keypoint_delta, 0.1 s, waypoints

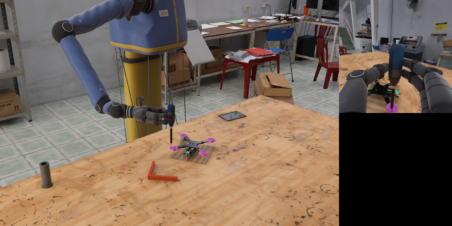R -2 674 1608, 98 1 -22, -22 -2 -98, 28, tips 0 -26 176, 15 24 178, -15 24 178. Base. Camera 893, 0 38 93, 100 0 0

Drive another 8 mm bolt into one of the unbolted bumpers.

R501500499496501488502502514t500524491i500482494m500482494 B500500500
